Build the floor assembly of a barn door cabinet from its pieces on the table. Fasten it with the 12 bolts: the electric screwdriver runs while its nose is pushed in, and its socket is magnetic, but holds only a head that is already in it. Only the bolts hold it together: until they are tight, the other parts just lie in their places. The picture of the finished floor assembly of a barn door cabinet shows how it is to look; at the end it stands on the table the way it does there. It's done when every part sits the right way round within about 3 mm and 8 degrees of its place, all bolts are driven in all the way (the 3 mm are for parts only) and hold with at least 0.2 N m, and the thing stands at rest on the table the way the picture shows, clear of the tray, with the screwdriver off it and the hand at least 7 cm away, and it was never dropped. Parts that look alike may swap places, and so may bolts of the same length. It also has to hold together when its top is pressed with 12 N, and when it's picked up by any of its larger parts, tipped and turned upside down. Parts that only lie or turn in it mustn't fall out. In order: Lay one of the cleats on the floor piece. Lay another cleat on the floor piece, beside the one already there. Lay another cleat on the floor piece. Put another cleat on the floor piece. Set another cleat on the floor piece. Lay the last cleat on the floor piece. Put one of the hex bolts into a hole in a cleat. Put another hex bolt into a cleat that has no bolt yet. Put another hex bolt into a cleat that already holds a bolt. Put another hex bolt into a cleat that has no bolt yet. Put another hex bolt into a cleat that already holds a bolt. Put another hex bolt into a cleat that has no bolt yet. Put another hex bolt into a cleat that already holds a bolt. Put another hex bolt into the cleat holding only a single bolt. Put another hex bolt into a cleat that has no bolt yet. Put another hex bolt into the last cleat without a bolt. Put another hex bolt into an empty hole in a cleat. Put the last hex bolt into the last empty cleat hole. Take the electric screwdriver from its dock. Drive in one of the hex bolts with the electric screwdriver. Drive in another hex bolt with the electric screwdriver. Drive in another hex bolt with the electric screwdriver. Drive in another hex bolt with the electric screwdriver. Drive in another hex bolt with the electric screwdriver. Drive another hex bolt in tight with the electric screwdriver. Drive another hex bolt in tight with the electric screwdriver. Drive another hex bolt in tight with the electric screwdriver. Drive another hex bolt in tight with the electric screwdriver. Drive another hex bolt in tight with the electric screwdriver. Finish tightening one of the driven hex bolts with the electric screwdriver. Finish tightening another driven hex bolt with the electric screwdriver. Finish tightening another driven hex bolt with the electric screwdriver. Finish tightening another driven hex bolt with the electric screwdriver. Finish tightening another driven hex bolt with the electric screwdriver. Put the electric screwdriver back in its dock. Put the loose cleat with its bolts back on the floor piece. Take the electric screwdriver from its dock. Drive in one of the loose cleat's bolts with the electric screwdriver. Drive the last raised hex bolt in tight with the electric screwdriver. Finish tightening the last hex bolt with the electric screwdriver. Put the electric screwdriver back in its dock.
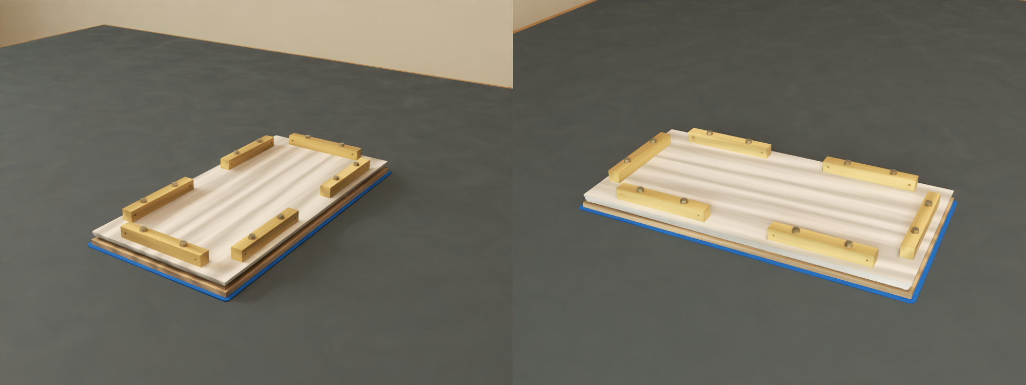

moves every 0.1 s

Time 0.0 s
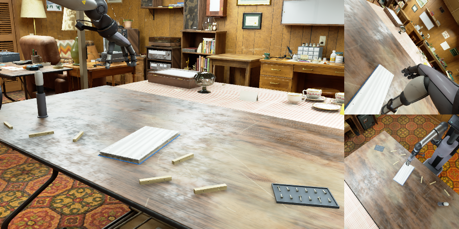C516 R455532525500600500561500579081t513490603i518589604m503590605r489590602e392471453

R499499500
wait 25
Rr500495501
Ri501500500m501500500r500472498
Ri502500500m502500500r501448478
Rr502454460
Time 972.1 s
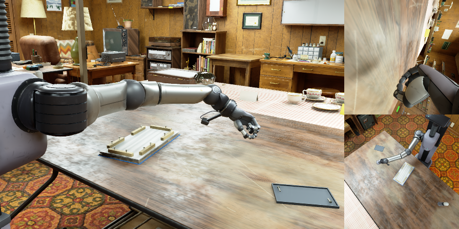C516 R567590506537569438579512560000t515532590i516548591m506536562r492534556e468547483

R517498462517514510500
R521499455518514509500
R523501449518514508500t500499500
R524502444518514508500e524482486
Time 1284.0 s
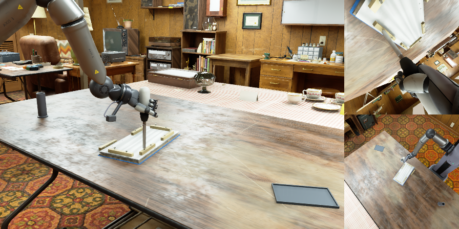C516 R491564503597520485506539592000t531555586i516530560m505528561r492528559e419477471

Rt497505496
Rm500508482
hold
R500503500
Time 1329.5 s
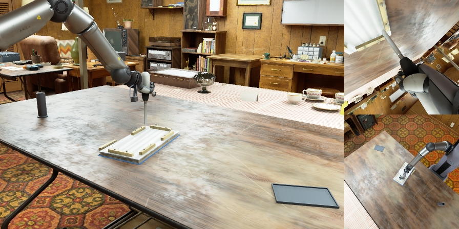C516 R488561566592519535461539583000t531555585i517530559m505528561r492528559e415487502

R542491480e524515471
R546494478
R546495477
R543497478
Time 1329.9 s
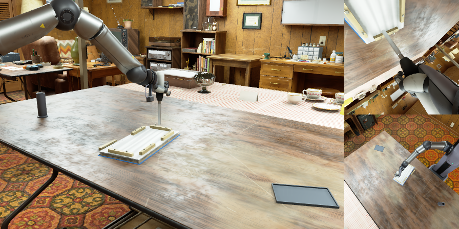C516 R502559559592519535461539583000t531555585i517530559m505528561r492528559e422492493

R534498481
R525500487500500500500
R514499492
Ri500508486
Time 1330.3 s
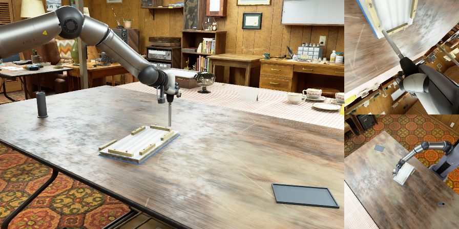C516 R511560555592519535461539583000t531555585i517530559m505528561r492528559e426498491

hold
R499498499
hold
hold
hold
hold
hold
Rt498506497
hold
hold
hold
hold
hold
hold
Rt497506496
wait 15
R498499499
R498502498
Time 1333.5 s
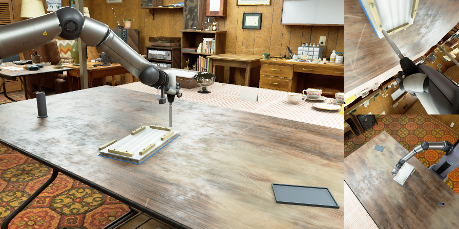C516 R511560555592519535461539583000t531555585i517530559m505528561r492528559e426498491

R498505498
R497506498
R498504499
R498503499
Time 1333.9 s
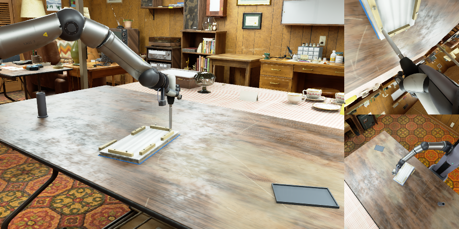C516 R511562555592519535461539583000t531555585i517530559m505528561r492528559e426499491

R498502499
hold
Rr499506478
hold
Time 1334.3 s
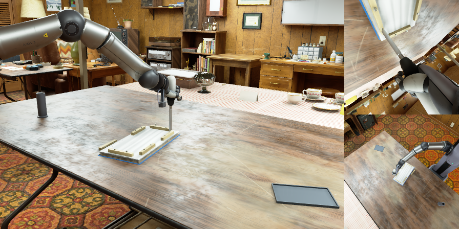C516 R511563554592519535461539583000t531555585i517530559m505528561r492528559e426500491

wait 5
Rr500507478
Rt498505497
hold
hold
Ri500507486
R498499499
R498500499
R498501499
R498502500
R499504500
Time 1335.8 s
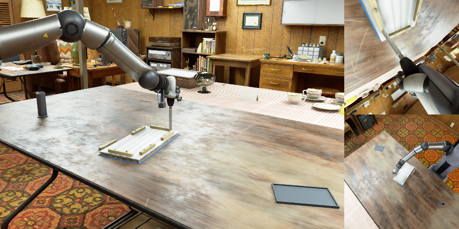C516 R511563554592519535461539583000t531555585i516530559m505528561r492528559e427500491

R500505500
R500507500r501507478
R500507500
R500507500
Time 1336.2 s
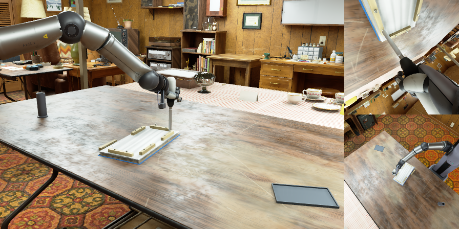C516 R511564554592519535460539583000t531555585i516530559m505528561r492528559e427501491

Rt497505497
hold
hold
hold
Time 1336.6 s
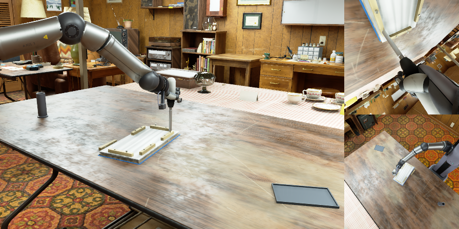C516 R511564554592519535460539583000t531555585i516530559m505528561r492528559e427502492

hold
hold
hold
hold
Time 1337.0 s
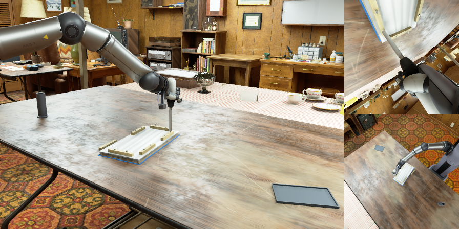C516 R511564554592519535460539583000t531555585i516530559m505528561r492528559e427502492

hold
hold
hold
hold
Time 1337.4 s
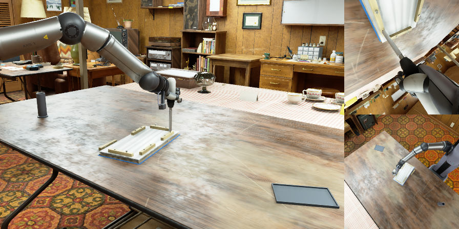C516 R511565554592519535460539583000t531555585i516530559m505528561r492528559e427502492

hold
hold
hold
Rt498506497
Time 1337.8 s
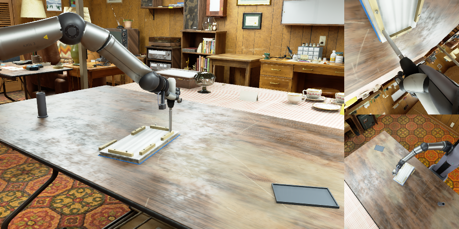C516 R511565554592519535460539583000t531555585i516530559m505528561r492528559e427502492

R500504500
hold
hold
hold
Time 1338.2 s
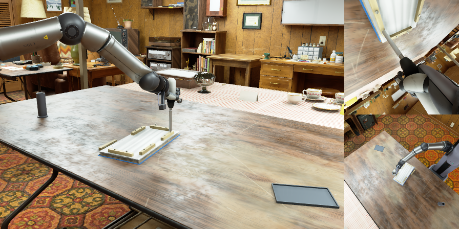C516 R511565554592519535460539583000t531555586i516530559m505528561r492528559e427502492

hold
Ri501507486
hold
R500503499
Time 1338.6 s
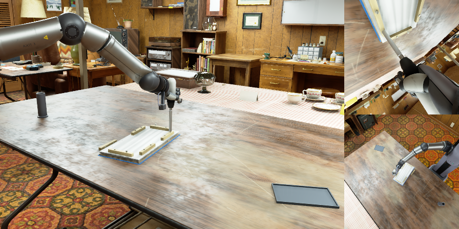C516 R511565554592519535460539583000t531555586i517530559m505528561r492528559e427502492

hold
hold
hold
Rt497506496
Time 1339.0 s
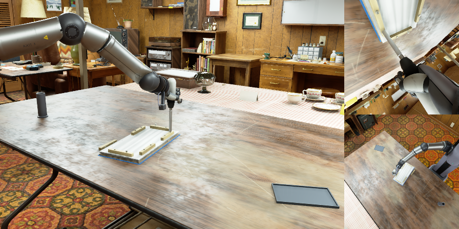C516 R511565554592519535460539583000t531555586i517530559m505528561r492528559e427502492

hold
R499504500
Ri500508486
hold
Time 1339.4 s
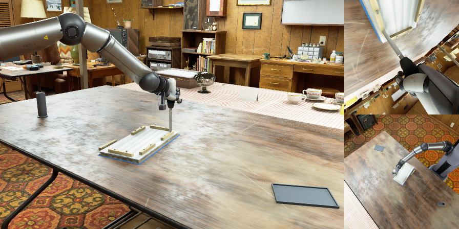C516 R511565554592519535460539583000t531555585i517530559m505528561r492528559e427502492

hold
R500504500
hold
hold
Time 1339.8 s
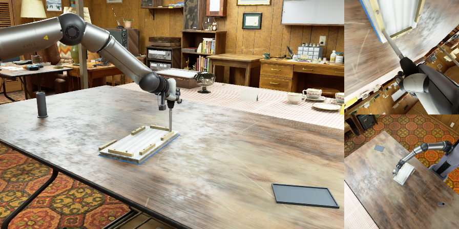C516 R511565554592519535460539583000t531555585i517530559m505528561r492528559e427503492

hold
hold
hold
hold
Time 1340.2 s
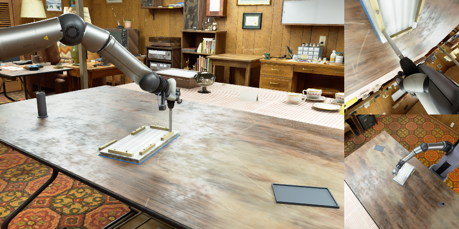C516 R511565554592519535460539583000t531555585i517530559m505528561r492528559e427503492

hold
hold
hold
hold
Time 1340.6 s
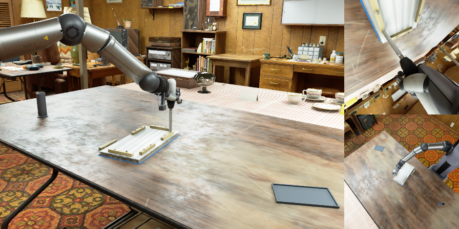C516 R511565554592519535460539583000t531555585i517530559m505528561r492528559e427503492

R499503499
hold
hold
hold
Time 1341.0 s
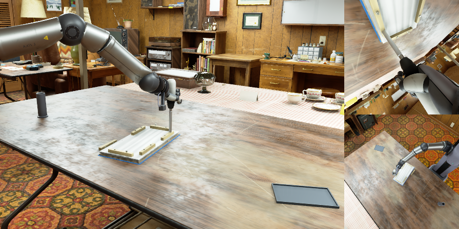C516 R511566554592519535460539583000t531555585i517530559m505528561r492528559e427503492

R499503500
R499504500
hold
hold
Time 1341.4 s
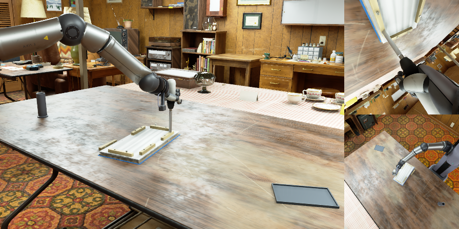C516 R511566554592519535460539583000t531555585i517530559m505528561r492528559e427503492

hold
hold
R500503500
Rt498506496
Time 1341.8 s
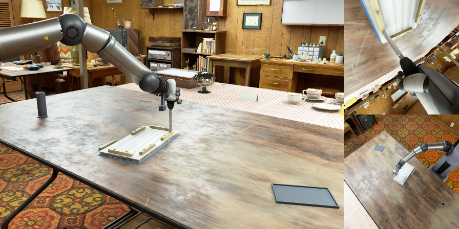C516 R511566554592519535460539583000t531555585i516530559m505528561r492528559e427503492

hold
hold
hold
hold
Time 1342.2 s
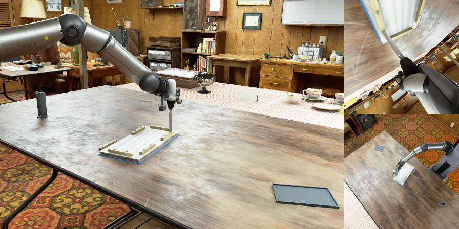C516 R511566554592519535460539583000t531555585i516530559m505528561r492528559e427503492

hold
hold
hold
hold
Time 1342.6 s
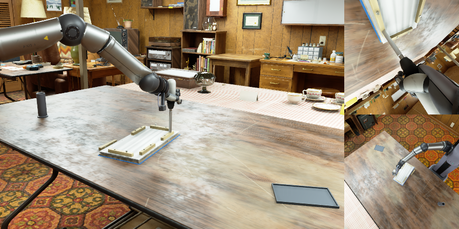C516 R511566554592519535460539583000t531555585i516530559m505528561r492528559e427503492

Rr500507478
hold
Rt497506497
hold
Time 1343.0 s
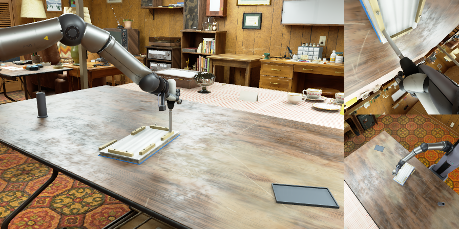C516 R511566554592519535460539583000t531555585i516530559m505528561r492528559e427503492

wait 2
R499501500
R499498500
R499493500
R497489503
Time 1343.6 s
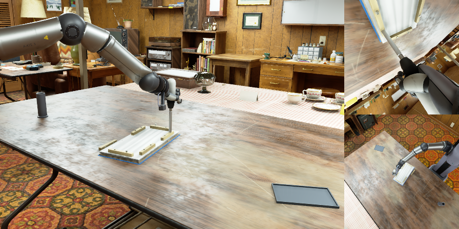C516 R511565554592519535460539583000t531555585i516530559m505528561r492528559e427502492

R492485510
R484481519
R474482528
R468489533t498507496
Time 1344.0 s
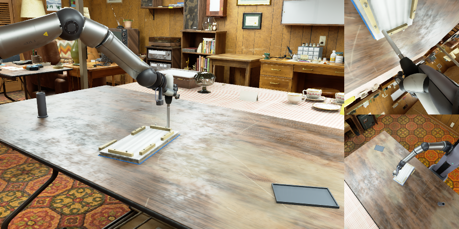C516 R508561559592518535461539583000t531555585i516530559m505528561r492528559e425498493

R466495536
R468497534
R473498528
R480499520
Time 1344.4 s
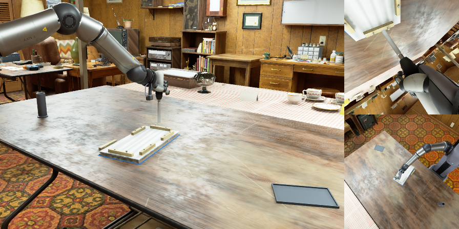C516 R499560570592519535461539583000t531555586i517530559m505528561r492528559e421495500

R488499511
R493499505
hold
hold
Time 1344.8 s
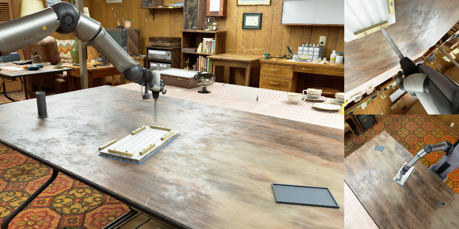C516 R496560573592519535461539583000t531555586i517530559m505528561r492528559e419495502

hold
Rt497506496
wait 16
Rt498505497
hold
hold
hold
hold
hold
hold
hold
hold
hold
R498499501
R498501502499500500500
R498503503
R498503503
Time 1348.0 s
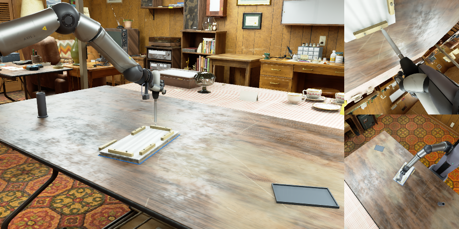C516 R496561573592519535461540583000t531555585i517530559m505528561r492528559e419495503

R498502502t497506497
hold
R498500500
hold
